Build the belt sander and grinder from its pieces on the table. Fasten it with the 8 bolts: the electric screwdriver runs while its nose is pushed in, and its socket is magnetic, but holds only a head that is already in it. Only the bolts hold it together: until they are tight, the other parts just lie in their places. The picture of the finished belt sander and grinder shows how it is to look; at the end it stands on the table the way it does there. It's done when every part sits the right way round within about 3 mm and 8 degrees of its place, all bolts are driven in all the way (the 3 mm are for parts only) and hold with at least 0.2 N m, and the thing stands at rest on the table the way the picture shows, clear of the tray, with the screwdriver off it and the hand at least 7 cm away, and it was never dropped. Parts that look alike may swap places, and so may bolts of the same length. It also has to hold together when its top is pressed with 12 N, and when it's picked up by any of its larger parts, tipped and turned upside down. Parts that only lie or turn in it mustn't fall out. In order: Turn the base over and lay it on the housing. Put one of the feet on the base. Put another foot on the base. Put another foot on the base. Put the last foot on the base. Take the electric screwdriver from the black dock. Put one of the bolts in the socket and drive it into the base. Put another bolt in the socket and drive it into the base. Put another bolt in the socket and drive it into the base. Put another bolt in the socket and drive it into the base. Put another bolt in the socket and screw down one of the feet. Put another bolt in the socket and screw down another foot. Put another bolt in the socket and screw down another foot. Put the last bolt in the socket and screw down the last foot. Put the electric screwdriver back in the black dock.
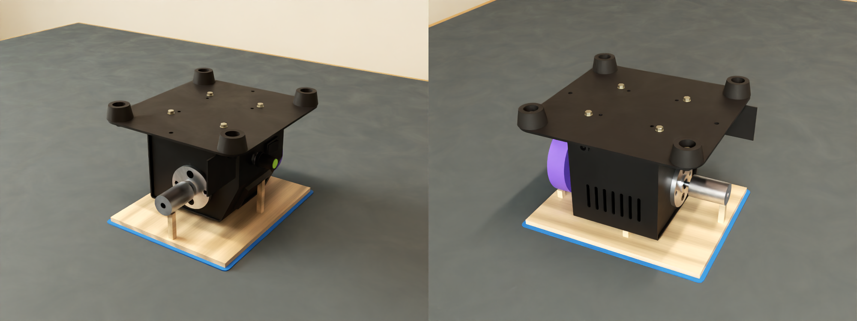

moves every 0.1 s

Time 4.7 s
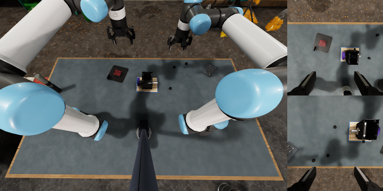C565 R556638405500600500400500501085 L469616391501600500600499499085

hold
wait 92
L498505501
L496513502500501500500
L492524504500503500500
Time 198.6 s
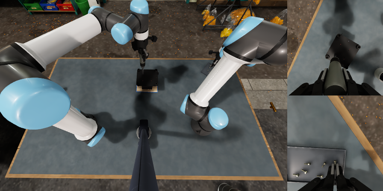C565 R659704426500600500562500579002 L497636385503600501546500411035

L499490501
L500492501
L500494500
L500496500
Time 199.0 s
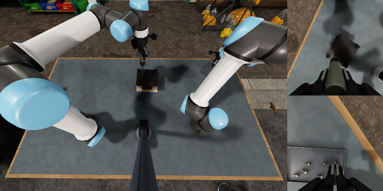C565 R659704426500600500562500579002 L497633385503600501546500411035

hold
hold
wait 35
R500496500 L500494500
R500488500 L500487501
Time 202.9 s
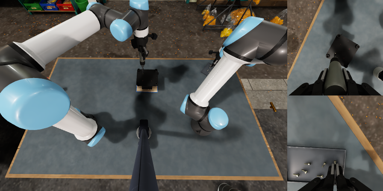C565 R659703426500600500562500579002 L497632385503600501546500411035

R495481498500498502500 L503482501500497500500
R485478495499496506500 L509483500500491500500
R476481491497493510500 L515488499500486500500
R469488489497491514500 L518494500500483500500
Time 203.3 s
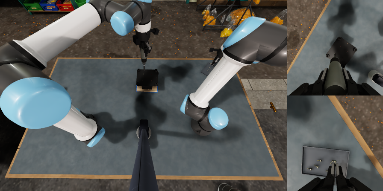C565 R653695424492600498556506582002 L500626385503600501557500418035

R466495489497490516500 L519499501499482500500
R465496489496490516500 L519501501499482500500
R465496488496490516500 L519501501500482500500
R464495487497490516500 L519500501500481500500
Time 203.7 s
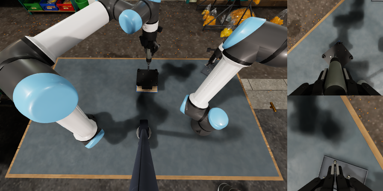C565 R638693419472595491541521589002 L509626385502600501577499436035

R465496487498490516500 L519500501500481499500
R467496486498490517500 L519501501500482499500
R467496485499490517500 L519502501500482500500
R465495486499491517500 L520501501500482500500
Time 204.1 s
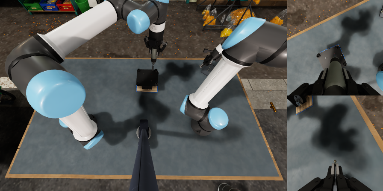C565 R624691413453586483521530593002 L517627386501600501592499460035

R465495486500492517500 L520500501500482500500
R465496485500492518500 L519500502500482500500
R466496485501492518500 L519501501500482499500
R467496485501492518500 L519500500500482499500
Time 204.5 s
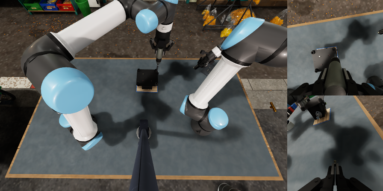C565 R609689407435573477502532595002 L525627386501600501599499487035

R466496485501493518500 L519499500500482500500
R464496486501493518500 L519500501500482500500
R465495487502493518500 L519501502500482500500
R466495488503494518500 L519500502500481500500
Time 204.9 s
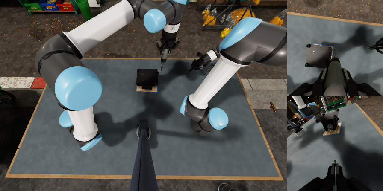C565 R594687401422555471484527595002 L534628387500600501599499515035

R467495487503495518500 L519500500500482500500
R468495486503496518500 L519500499500482500500
R468494485503496518500 L519501500500482500500
R467494486503497518500 L519501500500482500500
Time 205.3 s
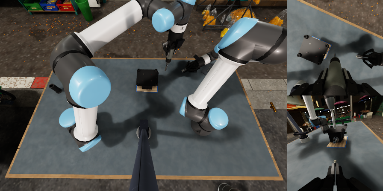C565 R579684395412535467472517594002 L542628387500600501591500541035

R467495487504497518500 L520502499500482499500
R468496487504497518500 L520502500501482500500
R472496489503497516500 L520501501501482500500
R478497492502498513500 L519500501500482500500
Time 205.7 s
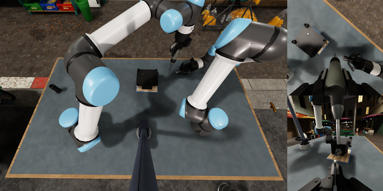C565 R567682390408517465465505594002 L550629387499600501578500562035

R486498495501499508500 L519500501500482500500
L518501501500482500500
L514503501500485500500
L508506501500491499500
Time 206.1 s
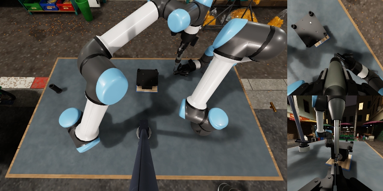C565 R562681388407509464464500593002 L558630387499600501557500582035

L504506501500496499500
hold
hold
L500498500
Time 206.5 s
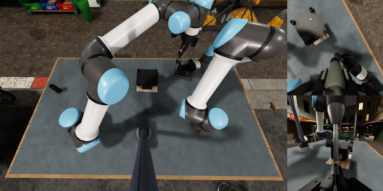C565 R562681388407509464464500593002 L559632387499600500554500584035

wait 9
L501500500
L502502499
L502504499
L502504499
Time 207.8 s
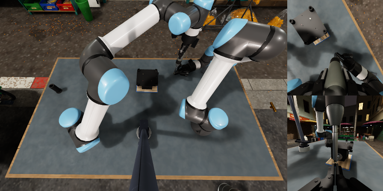C565 R562681388407509464464500593002 L560633387499600500554500584035

L501503500
L501502501
L501502502
L500502502
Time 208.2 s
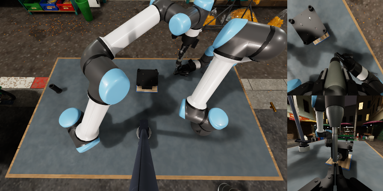C565 R562682388407509464464500593002 L560634387499600500554501584035

L499501501
L498501499
L499501498
L500500497
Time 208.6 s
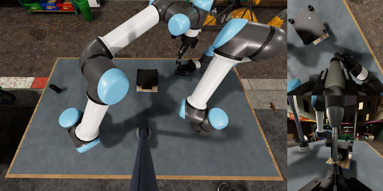C565 R562682388407509464464500593002 L560634387500600500554500584035

L502500497
L503500499
L503501501
L501501503
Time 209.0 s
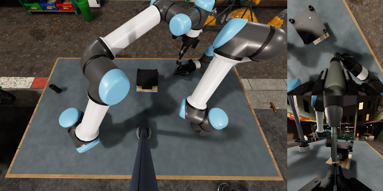C565 R562682388407509464464500593002 L560634387499600501554500584035

L500501504
L498501503
L497500501
L497500499
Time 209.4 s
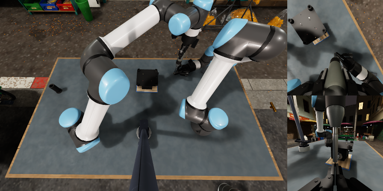C565 R562682388407509464464500593002 L560634388500600500554500584035

R500499500 L499500498
L501500498
L502500498500506501500
L501500499500523500500
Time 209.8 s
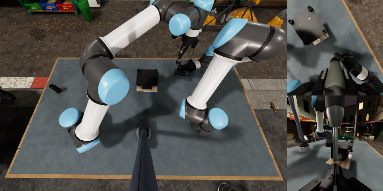C565 R562682388407509464464500593002 L560634387499600501557500582035

L500500499500539500500
L500500499499545500500
L500500499500546500500
L500500499500546500500
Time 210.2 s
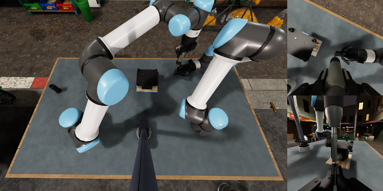C565 R562682388407509464464500593002 L560634387500600501591500541035

L500499500500546500500
L499500500500546500500
L499500500500546500500
L499500500500546500500
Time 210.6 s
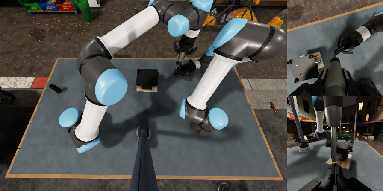C565 R562682388407509464464500593002 L560634386501600501593499464035

L500501500500546500500
L500501501500546500500
L500501501501541500500
L499500502501523499500
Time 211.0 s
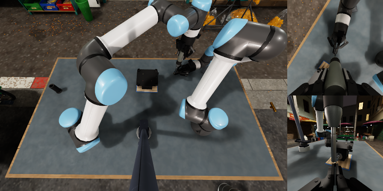C565 R562682388407509464464500593002 L560634387502600501551500414035

hold
L500500501500501500500
hold
hold
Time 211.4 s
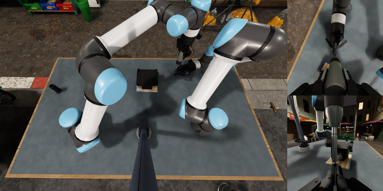C565 R562682388407509464464500593002 L560634387502600501546500411035

hold
R500499500
R500499500500500501500
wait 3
L500500500
L500498500
R500499500500500500500 L500497500
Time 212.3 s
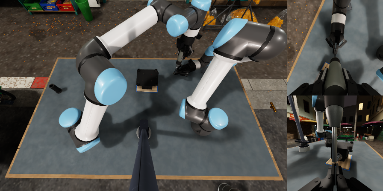C565 R562681388407508464464500593002 L560633387502600501546500411035

R501499501501500497500 L500497500
R501499502502500494500
R501499501503500492500
R501499501503500492500
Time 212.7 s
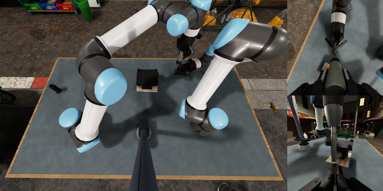C565 R563681389408516464464500593002 L560633387502600501546500411035

hold
R500499500
hold
hold
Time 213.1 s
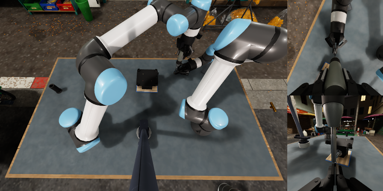C565 R563681389409520464464500593002 L560633387502600501546500411035

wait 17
L500499501
L500500501
L500501501
L499501501
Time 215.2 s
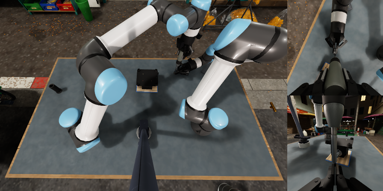C565 R563681389409520464464500593002 L560633387502600501546500411035

L499501500
hold
L501501498
L502501499
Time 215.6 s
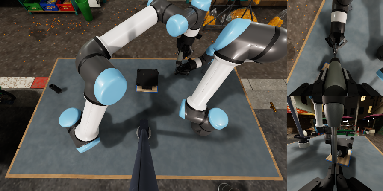C565 R563681389409520464464500593002 L560633387502600501546500411035

L503500500
L503500502
R500500500 L502501503
L499501502
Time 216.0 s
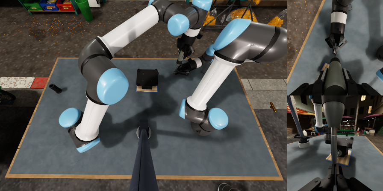C565 R563681389409520464464500593002 L561634388502600500546499411035

L496500501
L496499499
L497500498
R500499500 L499500497
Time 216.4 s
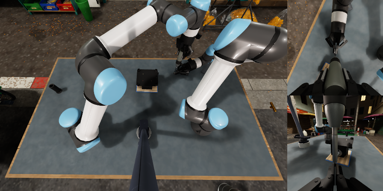C565 R563681389409520464464500593002 L559634387503600501546500411035

L501499497
L503499499
L503500501
L501500502
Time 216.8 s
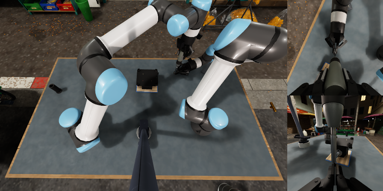C565 R563681389409520464464500593002 L560633387502600501546500411035

L500500502500498499500
L499500502500484500500
L499500501500466500500
L500500500501456500500
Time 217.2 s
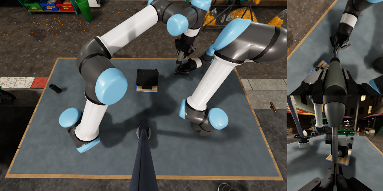C565 R563681389409520464464500593002 L560633388502600501567499426035

L500500500500454500500
L501500500500454500500
L500500500500454500500
R500499500 L501500499500454500500
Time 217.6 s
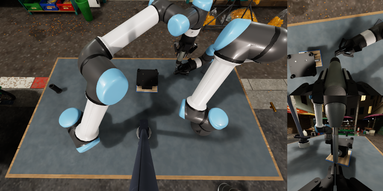C565 R563681389409520464464500593002 L560634388501600502599500486035

L501500500500454500500
L501500500500454500500
R500499500500500500500 L500500500500454499500
L500501500500454499500
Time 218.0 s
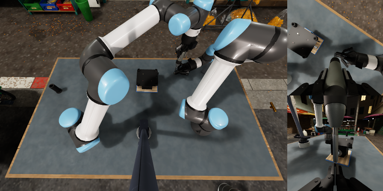C565 R563681389409521464464500593002 L560633388500600501580500560035

L501501500500455500500
L501501500500470500500
L501500499500488500500
hold
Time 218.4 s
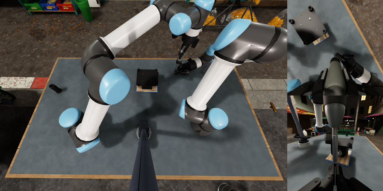C565 R563681389409521464464500593002 L560633387499600501554500584035

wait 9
L500500500
hold
hold
hold
hold
hold
hold
hold
L500499500
L500497500
hold
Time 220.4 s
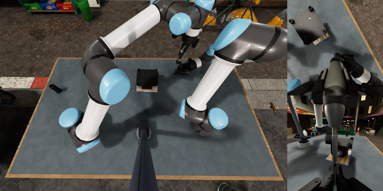C565 R563681389409520464464500593002 L560633387499600500554500584035

hold
L500498500
hold
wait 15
L500498500
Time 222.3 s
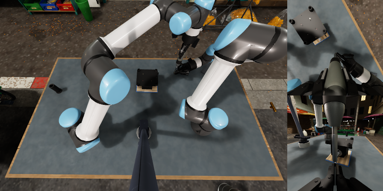C565 R563681389409520464464500593002 L560633387499600500554500584035

hold
L500498499
hold
hold
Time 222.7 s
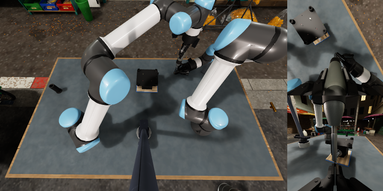C565 R563681389409520464464500593002 L560633387499600500554500584035

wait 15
L500498501
hold
hold
hold
hold
hold
hold
hold
hold
hold
hold
hold
L500498500
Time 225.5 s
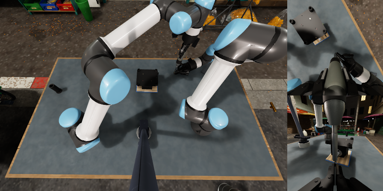C565 R563681389409520464464500593002 L560632387499600500554500584035

hold
hold
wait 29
L501500501
L502501501
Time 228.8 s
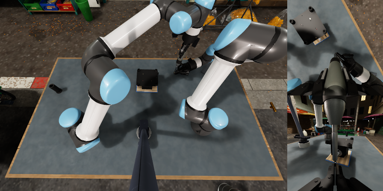C565 R563681389409520464464500593002 L560632388499600500554500584035

L501502501
L500502501
R500501500 L499501501
L498500501
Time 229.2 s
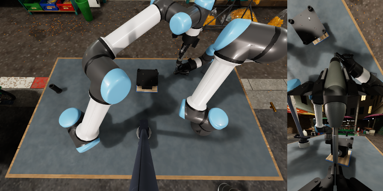C565 R563681389409520464464500593002 L561633388499600500554500584035

R500499500
L499499499
L500499497
L502500497
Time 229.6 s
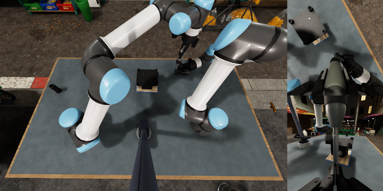C565 R563681389409520464464500593002 L560633388499600501554500584035

L503500499
L503500501
L502499503
R500500500 L500499504
